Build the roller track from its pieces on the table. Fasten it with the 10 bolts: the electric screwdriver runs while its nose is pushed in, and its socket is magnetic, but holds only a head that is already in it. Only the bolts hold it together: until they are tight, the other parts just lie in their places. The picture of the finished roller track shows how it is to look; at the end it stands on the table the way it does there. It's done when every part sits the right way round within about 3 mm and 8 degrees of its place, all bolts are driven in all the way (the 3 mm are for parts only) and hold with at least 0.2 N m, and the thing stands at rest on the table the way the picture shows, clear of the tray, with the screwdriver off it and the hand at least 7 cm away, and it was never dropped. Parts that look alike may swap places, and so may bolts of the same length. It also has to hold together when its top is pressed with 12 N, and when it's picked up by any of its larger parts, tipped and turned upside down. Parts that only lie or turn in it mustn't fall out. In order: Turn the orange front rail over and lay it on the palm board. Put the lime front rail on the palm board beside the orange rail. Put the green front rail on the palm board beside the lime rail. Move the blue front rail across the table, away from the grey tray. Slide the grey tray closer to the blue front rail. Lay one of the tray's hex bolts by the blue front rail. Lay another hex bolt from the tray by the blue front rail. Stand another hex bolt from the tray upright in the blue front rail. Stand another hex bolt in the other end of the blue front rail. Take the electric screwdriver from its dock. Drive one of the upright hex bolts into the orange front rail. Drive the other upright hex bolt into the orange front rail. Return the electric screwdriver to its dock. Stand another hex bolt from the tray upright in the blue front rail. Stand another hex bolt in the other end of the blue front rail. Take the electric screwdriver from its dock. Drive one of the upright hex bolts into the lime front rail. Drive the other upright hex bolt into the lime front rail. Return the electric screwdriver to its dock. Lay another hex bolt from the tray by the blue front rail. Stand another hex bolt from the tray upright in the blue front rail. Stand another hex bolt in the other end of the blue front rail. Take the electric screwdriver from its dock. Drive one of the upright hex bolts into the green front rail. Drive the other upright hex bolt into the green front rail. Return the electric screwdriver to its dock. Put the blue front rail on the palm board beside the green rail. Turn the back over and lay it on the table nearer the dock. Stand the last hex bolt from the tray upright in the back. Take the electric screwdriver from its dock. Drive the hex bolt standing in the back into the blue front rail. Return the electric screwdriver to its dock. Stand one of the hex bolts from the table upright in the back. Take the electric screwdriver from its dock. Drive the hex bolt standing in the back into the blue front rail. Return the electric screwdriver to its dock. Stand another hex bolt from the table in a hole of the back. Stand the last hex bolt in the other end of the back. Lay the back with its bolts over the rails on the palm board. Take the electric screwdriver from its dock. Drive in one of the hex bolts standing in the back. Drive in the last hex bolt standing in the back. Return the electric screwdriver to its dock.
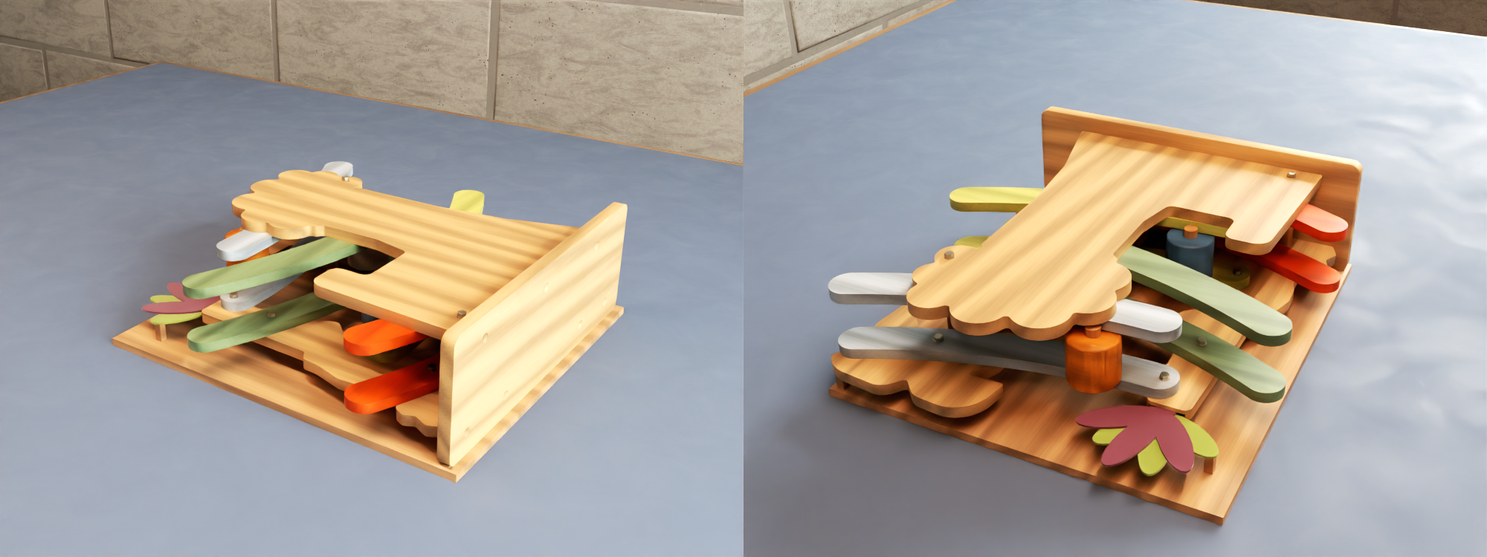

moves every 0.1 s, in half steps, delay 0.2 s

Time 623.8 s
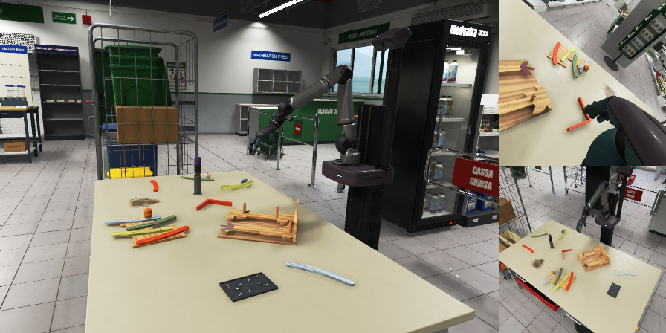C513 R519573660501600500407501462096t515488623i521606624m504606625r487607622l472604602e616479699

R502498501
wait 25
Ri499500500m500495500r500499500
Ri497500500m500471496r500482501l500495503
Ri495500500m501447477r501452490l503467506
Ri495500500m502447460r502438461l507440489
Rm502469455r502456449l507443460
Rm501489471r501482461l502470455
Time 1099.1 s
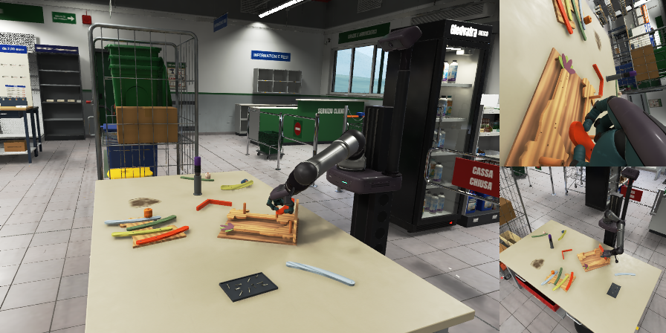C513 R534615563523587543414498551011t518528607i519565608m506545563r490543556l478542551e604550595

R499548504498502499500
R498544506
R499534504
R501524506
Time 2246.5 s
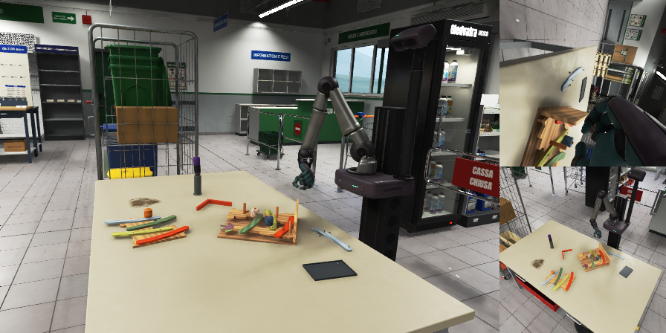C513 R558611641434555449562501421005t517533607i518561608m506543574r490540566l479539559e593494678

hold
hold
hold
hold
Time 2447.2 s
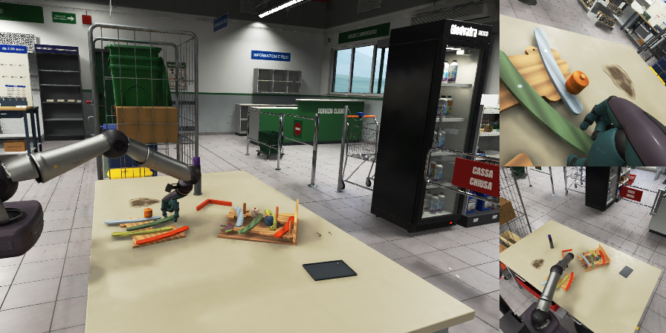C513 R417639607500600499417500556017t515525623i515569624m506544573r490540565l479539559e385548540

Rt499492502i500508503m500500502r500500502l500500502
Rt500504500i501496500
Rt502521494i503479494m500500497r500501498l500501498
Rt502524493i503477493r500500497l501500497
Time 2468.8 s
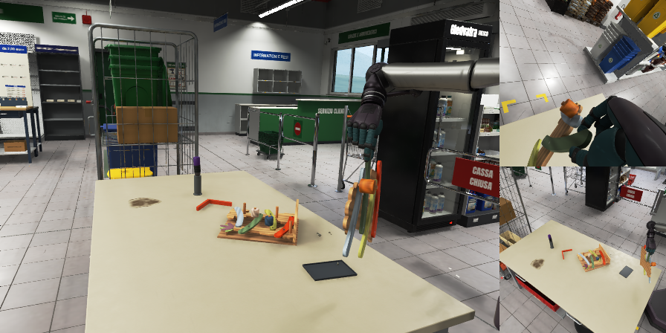C513 R579540474500600499447500415010t517530624i518565625m507545563r490543556l478542551e648489433

B501493513
B500488520
B500483526
B500479533
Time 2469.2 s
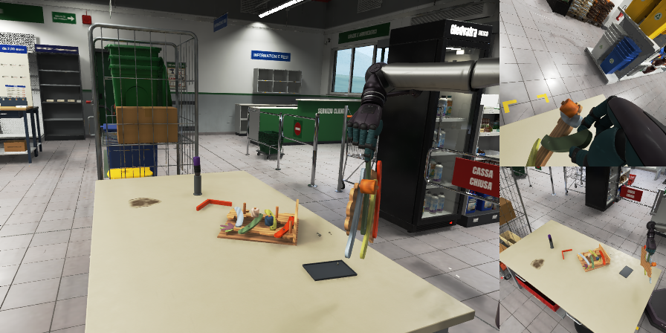C513 R578540472501600499449500414010t517530624i518565625m507545563r490543556l478542551e649489433

B501476540
B501473546
B502469552
B502465557
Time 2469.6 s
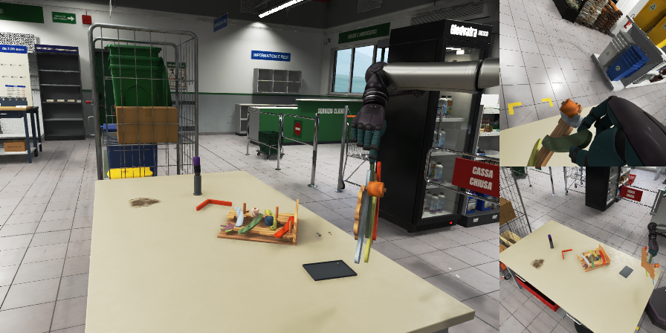C513 R579540465500600499458500409010t517530624i518565625m507545563r490543556l478542551e653489434

B502462562
B502459567
B503457572
B503455576
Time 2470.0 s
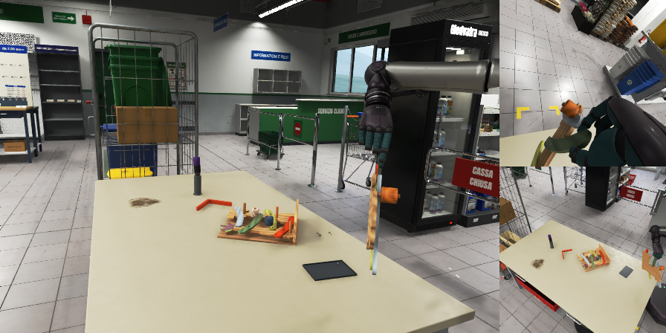C513 R581540454501600500474500403010t517530624i518565625m507545563r490543556l478542551e660489437

B504453579
B504451582
B504449584
B504448585
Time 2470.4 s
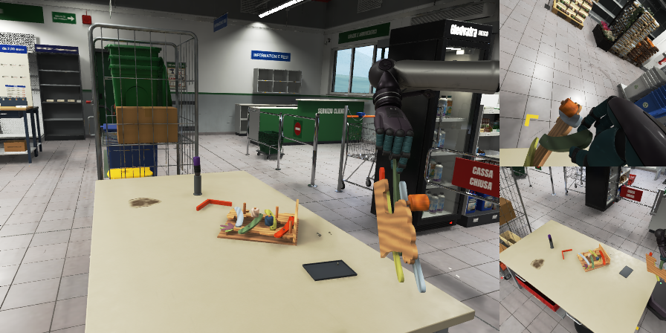C513 R586540440501600500497500400010t517530624i518565625m507545563r490543556l478542551e667489441

B504448586
B504448587
B504448587
B504448587
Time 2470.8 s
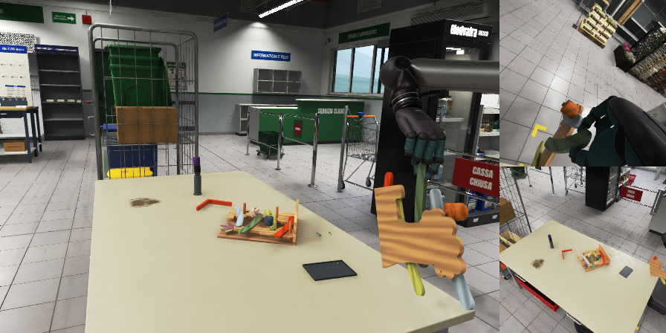C513 R595540427501600500522500402010t517530624i518565625m507545563r490543556l478542551e674489448

B504449586
B504450584
B504451581
B503453578
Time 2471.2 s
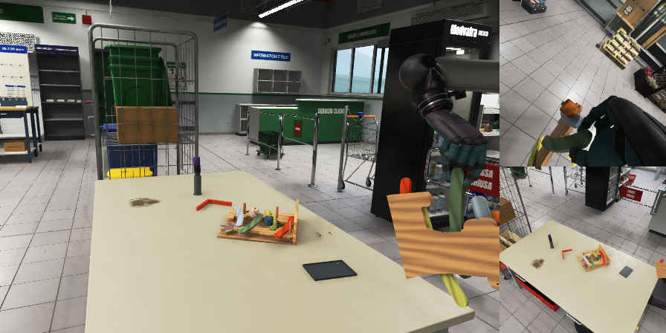C513 R608540416501600500546500411010t517530624i518565625m507545563r490543556l478542551e678489456

B503455574
B503457571
B503460567
B502463562
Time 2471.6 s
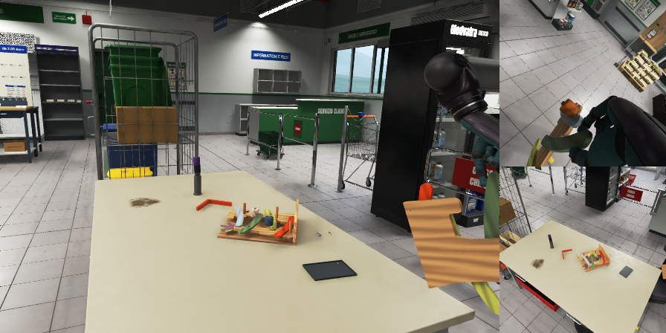C513 R621540409501600500564500423010t517530624i518565625m507545563r490543556l478542551e681490464

B502466556
B501470550
B501474544
B501477538
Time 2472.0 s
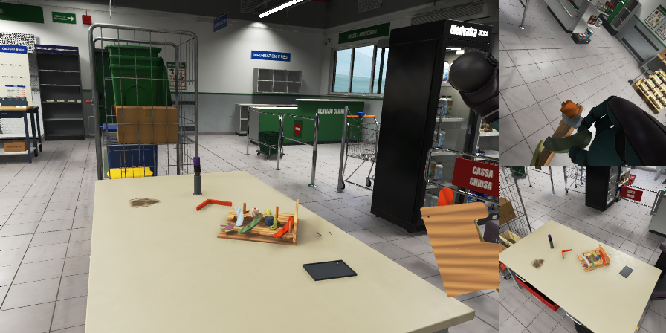C513 R632540406501600500577500436010t517530624i518565625m507545563r490543556l478542551e681489470

B501481532
B500485525
B500489518
B500493511
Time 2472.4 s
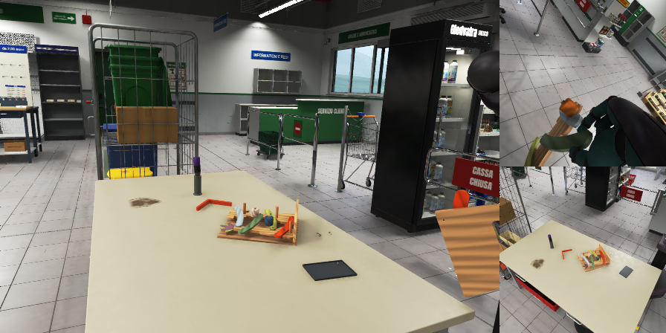C513 R639540405501600500583500445010t517530624i518565625m507545563r490543556l478542551e681489474

hold
hold
hold
hold
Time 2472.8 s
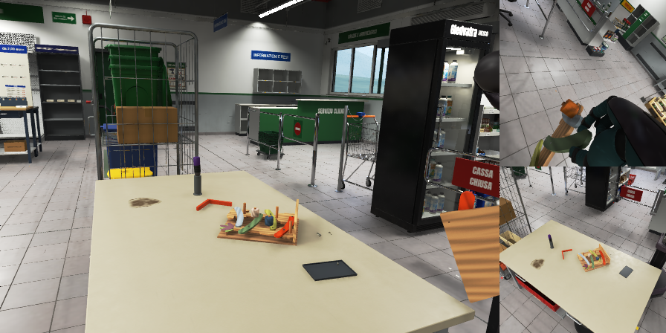C513 R641540405501600500585500447010t517530624i518565625m507545563r490543556l478542551e681489475

hold
hold
hold
hold
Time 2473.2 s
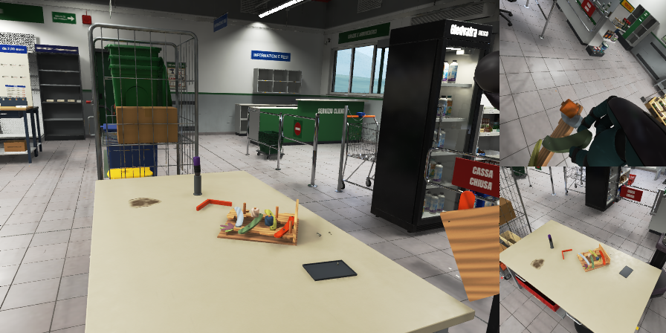C513 R641540405501600500585500447010t517530624i518565625m507545563r490543556l478542551e681489475

hold
hold
hold
hold
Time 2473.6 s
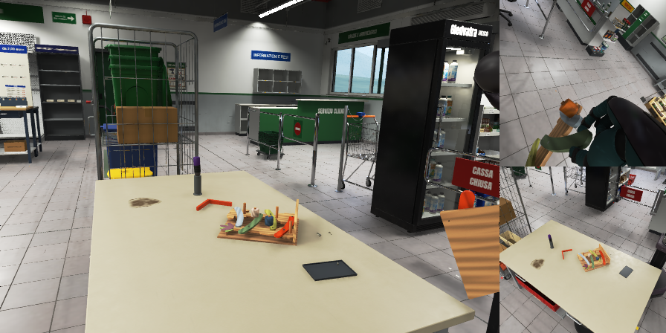C513 R641540405501600500585500447010t517530624i518565625m507545563r490543556l478542551e681489475

hold
hold
B500497500
B499491500
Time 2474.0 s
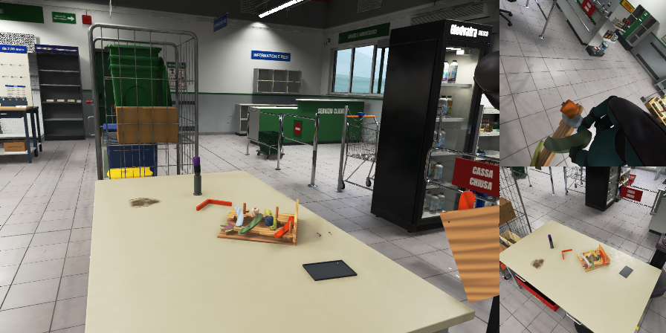C513 R641540405501600500585500447010t517530624i518565625m507545563r490543556l478542551e681489475

B498485500
B497479499
B497474499
B496468499
